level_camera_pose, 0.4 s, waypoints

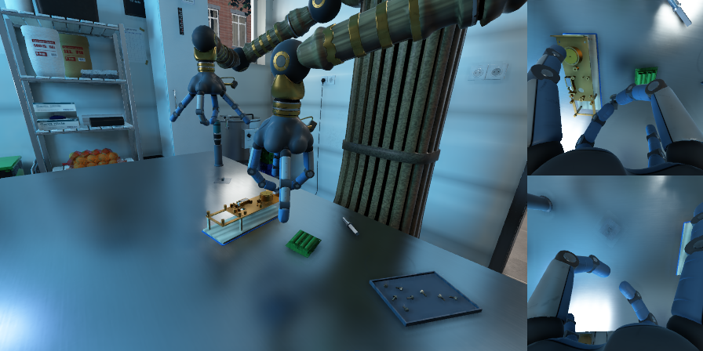R -200 107 916, 0 100 0, -18 0 -98, 30, tips 0 -25 163, 146 0 158, 0 24 163, -146 0 158. L 40 219 551, -5 100 8, 100 4 3, 13, tips 0 16 163, 116 0 177, 0 -17 164, -116 0 177. Base. Camera 345, 0 32 95, 100 -1 0
R450527479500600500482500402030t500500500i500500500m500500500r500500500 L510555388495600508600504503013t500500500i500500500m500500500r500500500 B500500500

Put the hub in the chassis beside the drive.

R450527479500600500483500402030m500501500 L492560398496600507600504503000t500493495m500511492r499500499
